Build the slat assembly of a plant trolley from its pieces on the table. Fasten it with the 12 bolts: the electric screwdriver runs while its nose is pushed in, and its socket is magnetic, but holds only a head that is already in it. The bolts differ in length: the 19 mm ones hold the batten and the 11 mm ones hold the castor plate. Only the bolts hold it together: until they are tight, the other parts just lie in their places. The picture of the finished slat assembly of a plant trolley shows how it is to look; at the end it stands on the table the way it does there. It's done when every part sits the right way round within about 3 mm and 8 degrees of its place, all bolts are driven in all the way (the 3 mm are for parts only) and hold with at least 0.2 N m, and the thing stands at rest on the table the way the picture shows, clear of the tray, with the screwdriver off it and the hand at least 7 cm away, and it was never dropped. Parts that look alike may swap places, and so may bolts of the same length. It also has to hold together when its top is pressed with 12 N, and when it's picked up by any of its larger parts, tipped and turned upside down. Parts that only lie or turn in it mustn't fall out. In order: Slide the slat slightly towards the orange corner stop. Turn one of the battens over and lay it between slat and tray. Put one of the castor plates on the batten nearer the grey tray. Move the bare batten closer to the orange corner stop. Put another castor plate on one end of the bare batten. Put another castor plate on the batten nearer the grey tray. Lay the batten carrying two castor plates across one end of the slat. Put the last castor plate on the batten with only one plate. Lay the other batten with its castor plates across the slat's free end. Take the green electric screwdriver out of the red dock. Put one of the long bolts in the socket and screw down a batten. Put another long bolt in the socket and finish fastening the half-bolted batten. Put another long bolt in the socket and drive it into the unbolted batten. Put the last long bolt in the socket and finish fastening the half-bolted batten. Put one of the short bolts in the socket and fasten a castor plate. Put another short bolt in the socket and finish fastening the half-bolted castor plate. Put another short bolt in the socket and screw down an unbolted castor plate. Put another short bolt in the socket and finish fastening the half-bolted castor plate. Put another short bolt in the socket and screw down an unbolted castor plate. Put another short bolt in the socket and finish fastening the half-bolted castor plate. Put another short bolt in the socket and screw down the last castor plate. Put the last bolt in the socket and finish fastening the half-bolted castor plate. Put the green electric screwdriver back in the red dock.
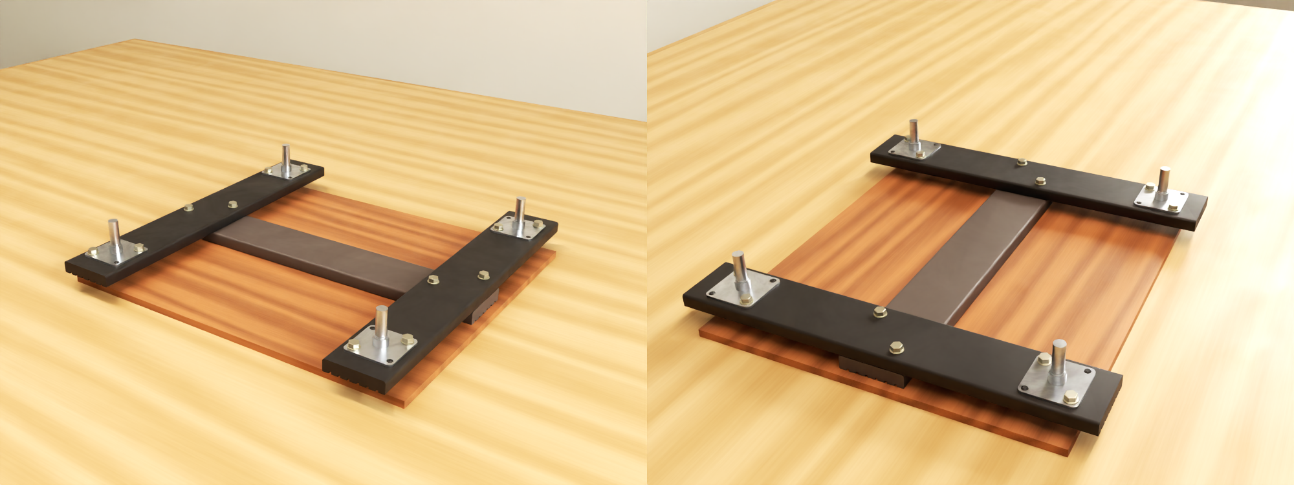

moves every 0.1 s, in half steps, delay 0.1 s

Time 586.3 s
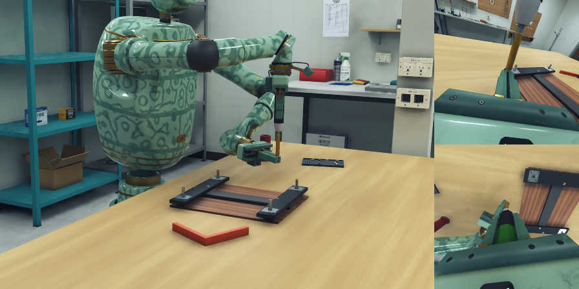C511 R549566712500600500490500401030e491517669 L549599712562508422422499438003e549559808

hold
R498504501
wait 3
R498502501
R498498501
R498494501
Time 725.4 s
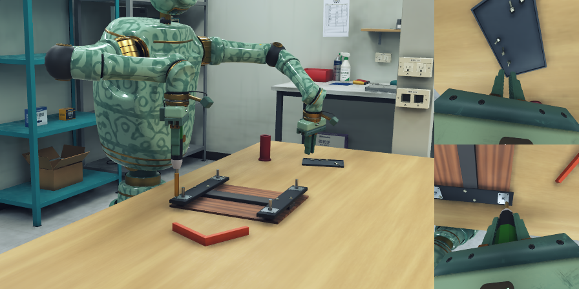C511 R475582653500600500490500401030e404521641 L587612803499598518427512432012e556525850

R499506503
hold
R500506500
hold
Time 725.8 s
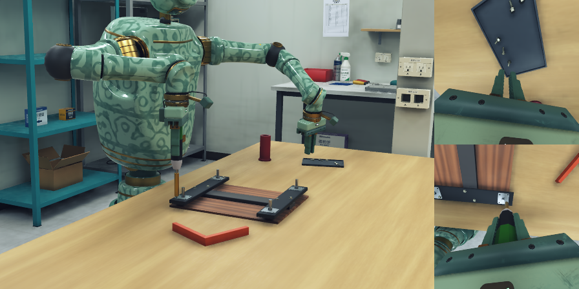C511 R475582653500600500490500401030e404521641 L587612803499598518427512432012e556525850

hold
R500506500
hold
R500506500
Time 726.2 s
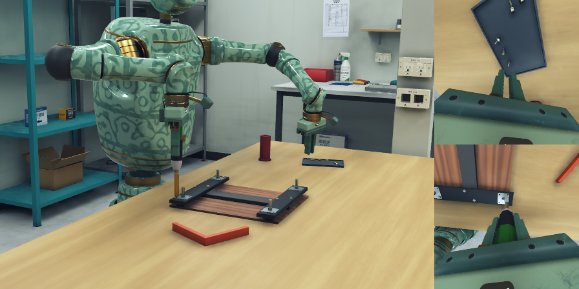C511 R475583653500600500490500401030e404521641 L587612803499598518427512432012e556525850

hold
R498506501
hold
R500506500
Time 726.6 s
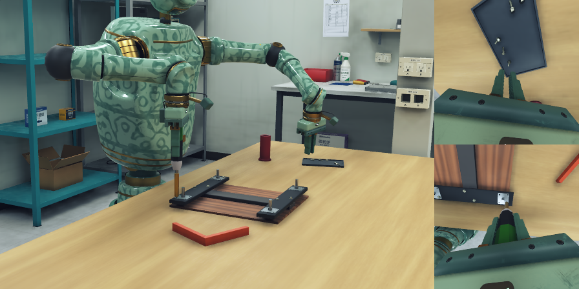C511 R475583653500600500490500401030e404521641 L587612803499598518427512432012e556525850

hold
R500506500
hold
R498506501
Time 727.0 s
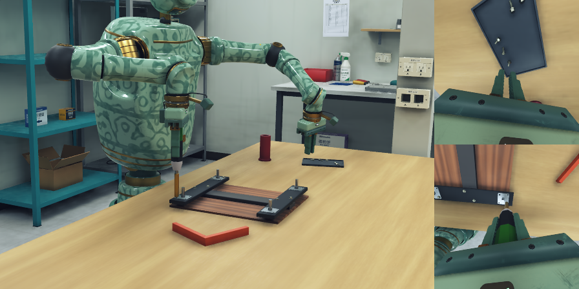C511 R475583653500600500490500401030e404521641 L587612803499598518427512432012e556525850

hold
R500506500
R500506500
hold
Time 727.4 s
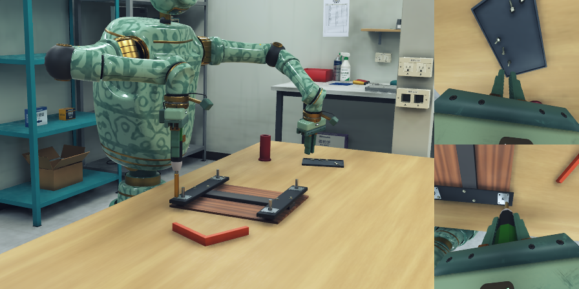C511 R475583653500600500490500401030e404521641 L587612803499598518427512432012e556525850

hold
R498506501
hold
R500508500
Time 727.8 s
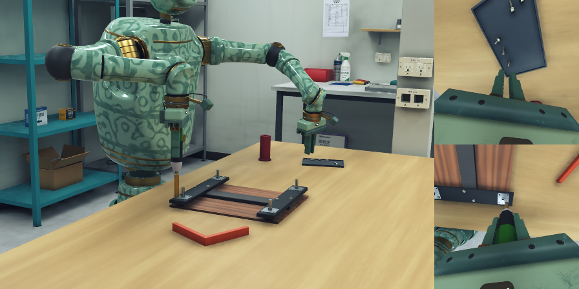C511 R475584653500600500490500401030e404522641 L587612803499598518427512432012e556525850

R500506500
hold
R500506500
hold
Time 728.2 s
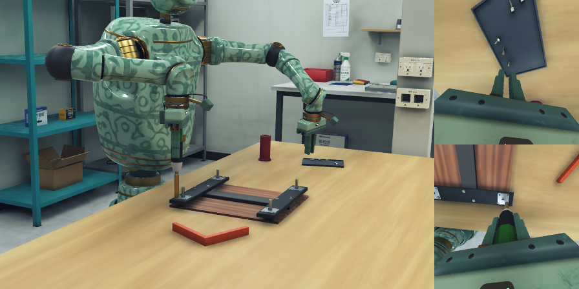C511 R475584653500600500490500401030e404521641 L587612803499598518427512432012e556525850

hold
R500506500
R498506501500502500500
hold
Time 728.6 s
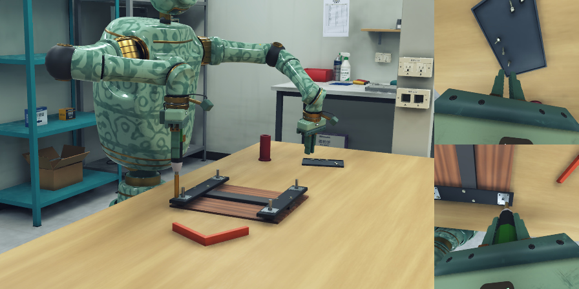C511 R475584653500600500490500401030e404521641 L587612803499598517427512432012e556525850

R500508500
hold
hold
R498506501
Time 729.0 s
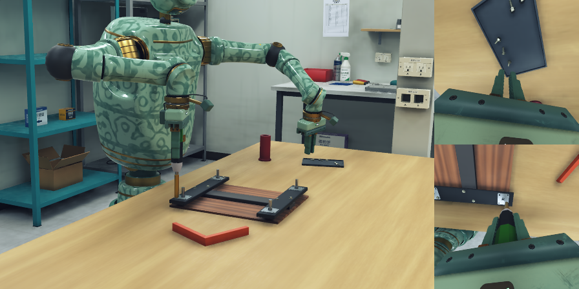C511 R475584653499600500489500401030e404521641 L587612804499598517427512432012e556525850

hold
Re497522502
Le500500500
R498506501
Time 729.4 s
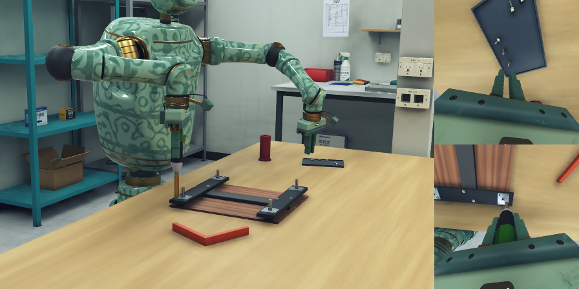C511 R475584653500600500489500401030e404522641 L587612803499598517427512432012e556526851

R497500499
R497494499
R498486501
R498486501
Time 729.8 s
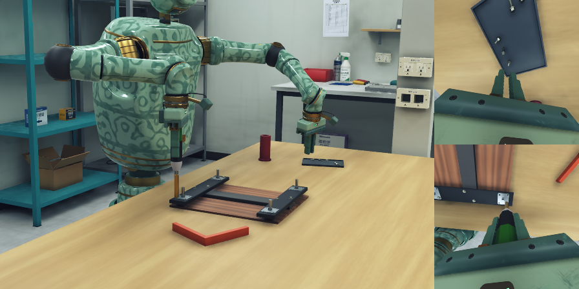C511 R475583653500600500489500401030e404522641 L587612804499598518427512432012e556525850

hold
R498492501
hold
hold
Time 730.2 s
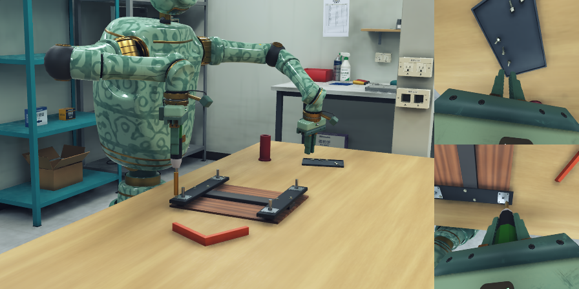C511 R475581653500600500489500401030e403522641 L587612803499598518427512432012e556525850

hold
hold
hold
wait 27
L502502499500498500500
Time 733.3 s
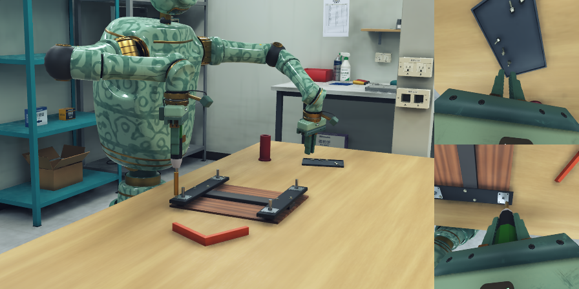C511 R475581653500600500489500401030e403521641 L587612803499598518427512432012e556525850

L503504498
L504506495500496500500
L504508495500496500500
L502510499
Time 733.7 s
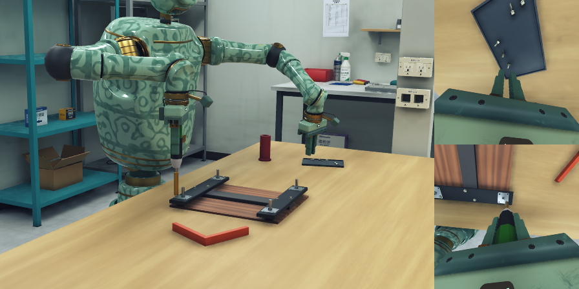C511 R475581653500600500489500401030e403521641 L588614803499598518429512431012e556526849

L501512502
L501510502
L500510500
L497510499
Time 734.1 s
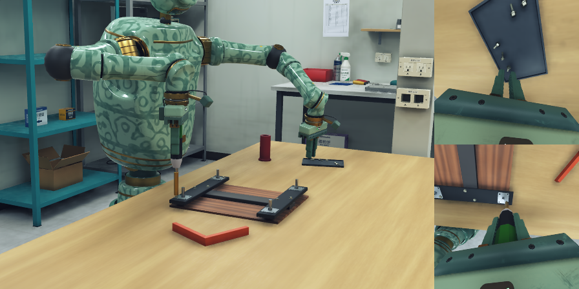C511 R475581653500600500489500401030e403521641 L588616803499598518429512430012e557527848

L497510499
L500508500
L500506500
L498504501
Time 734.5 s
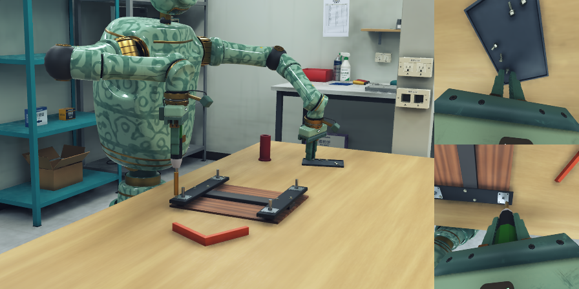C511 R475581653500600500489500401030e403521641 L588618802499598518429511430012e557529847

hold
hold
L498502501
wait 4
L498502501500500500497
hold
hold
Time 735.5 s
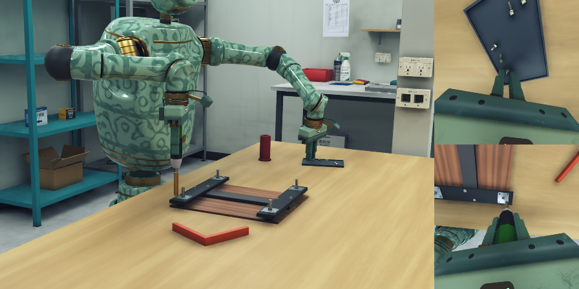C511 R475581653500600500489500401030e404521641 L588618802499598517429511430008e557529847

L500502504500500500497
hold
hold
hold
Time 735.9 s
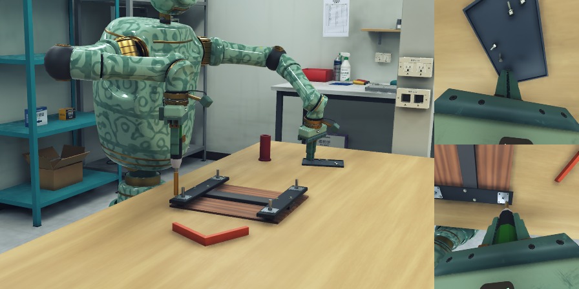C511 R475581653500600500489500401030e403521641 L588618802499599517429511430003e557529848

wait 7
L497502499
L495500496
L493500493497500499500
L494502494487498499500
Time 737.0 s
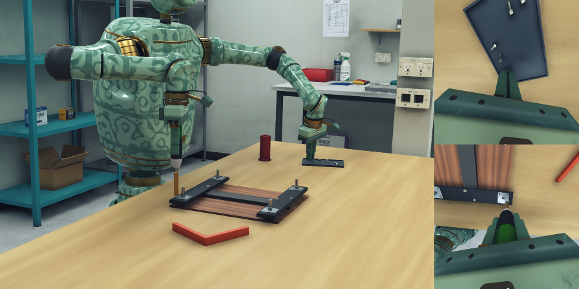C511 R475581653500600500489500401030e404521641 L588618802499598517429512430003e557529848

L496504498478498499500
L498504501476500499500
L498506501478500499500
L498506501487500499500
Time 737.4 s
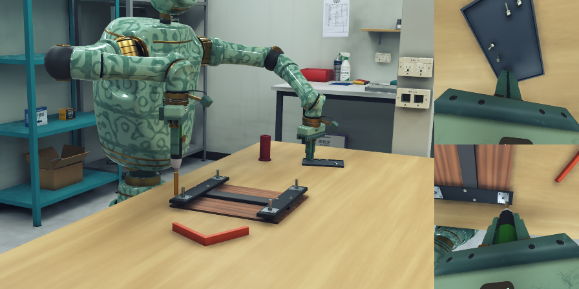C511 R475581653500600500489500401030e403521641 L587618801500600505430504429003e554530853

L498506501496500500509
hold
hold
hold
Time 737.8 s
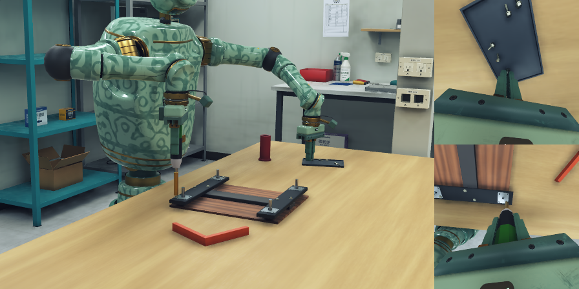C511 R475581653500600500489500401030e403521641 L587619801500600499430500429004e553530856

hold
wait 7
L498502501500500500492
L498500501
L498496501
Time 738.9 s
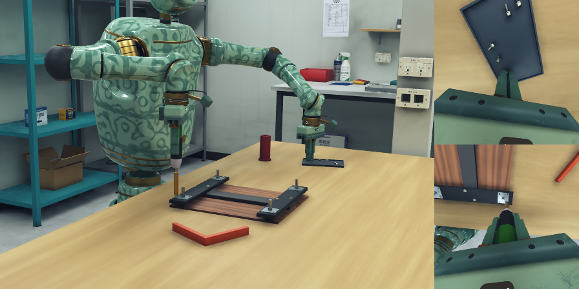C511 R475581653500600500489500401030e404521641 L587619801500600500430500429003e553530856

L500496500
L500496500500500500514
L500498500500500500506
hold
